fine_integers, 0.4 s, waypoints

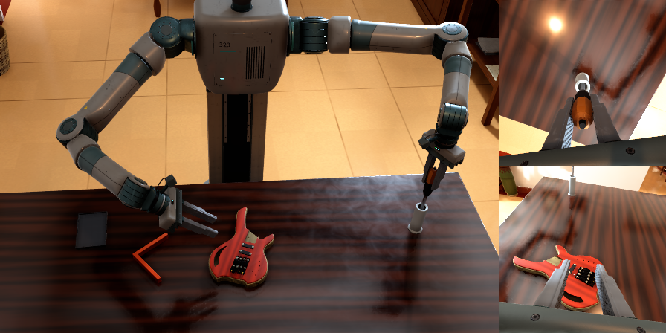R 633 -119 191, -1 81 -59, 100 1 0, 44. L 519 564 221, 0 -1 -100, -86 -52 1, 27. Base. Camera 1805 -134 1547, -72 7 -69, 8 100 3
63291,-11924,19060,-16523,-16609,-8366,4443,51862,56390,22123,27277,-15390,43,2733,0,0,0

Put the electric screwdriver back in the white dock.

63271,-11921,19078,-16512,-16602,-8379,4443,51828,56441,17339,27275,-15394,74,0,-4,-8,-2
